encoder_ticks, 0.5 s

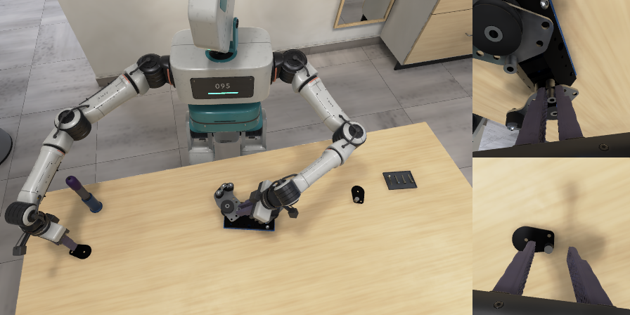R joints 81 53 -86 40 -91 84 -173, 538 -562 57, 1 0 -100, -34 -94 0, 50. L joints 71 36 -76 91 -78 75 -59, 451 49 85, -18 -50 -85, 94 -33 -1, 14. Torso joints 313. Base. Camera 892 23 1114, -54 1 -84, 4 100 -1
2972,2651,1068,2509,1012,2999,83,50,2857,2452,1180,3080,1161,2904,1376,14,313,0,0,2048

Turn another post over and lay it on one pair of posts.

2943,2660,1068,2536,1016,2972,101,32,2857,2452,1180,3080,1161,2904,1376,29,313,0,0,2048
